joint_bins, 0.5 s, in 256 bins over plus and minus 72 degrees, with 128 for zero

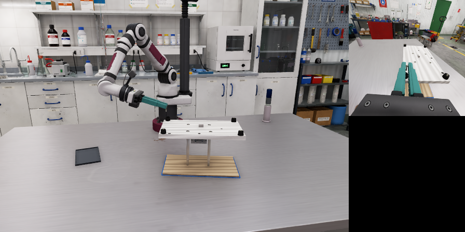R joints 45 40 105 21 112 -5, 351 -61 219, 28 92 -28, 96 -29 -2, 6. Camera 1274 -168 449, -95 15 -28, 16 99 -1

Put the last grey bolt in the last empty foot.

128 133 130 132 125 124 1
